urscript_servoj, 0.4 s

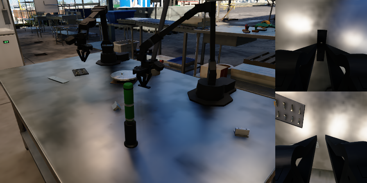R joints 40 10 96 -9 72 36, 394 -228 129, 13 -8 -99, -12 99 -9, 18. L joints 55 6 119 0 54 -24, 253 196 42, 0 0 -100, -98 -19 0, 16. Camera 915 945 438, -58 -71 -40, -77 64 -3
servoj([0.6991, 0.1806, 1.6671, -0.1533, 1.2480, 0.6206]) # right
rq_move(185) # right
servoj([0.9553, 0.1064, 2.0844, 0.0029, 0.9483, -0.4237]) # left
rq_move(191) # left

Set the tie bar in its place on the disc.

servoj([0.8383, 0.2246, 1.6219, -0.3527, 1.2076, 0.6431]) # right
rq_move(173) # right
servoj([0.9387, 0.0588, 2.0131, 0.0450, 1.1057, -0.4273]) # left
rq_move(230) # left
